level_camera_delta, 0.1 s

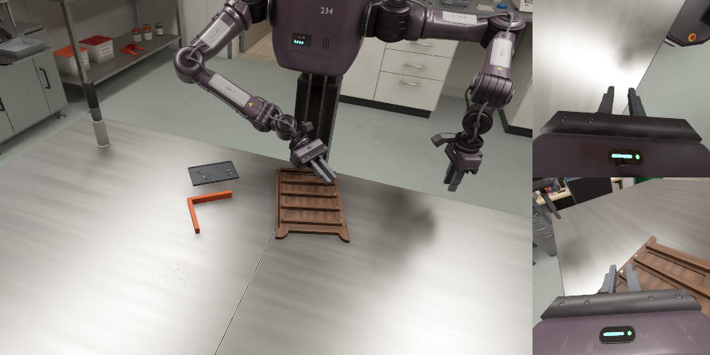R 215 664 885, 62 42 -66, -75 6 -66, 16. L 558 642 850, 0 100 -1, 3 1 100, 24. Base. Camera 1490, 3 60 80, 100 -4 0

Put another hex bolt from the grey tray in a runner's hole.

R472495511522513489497 L500500500 B500500500
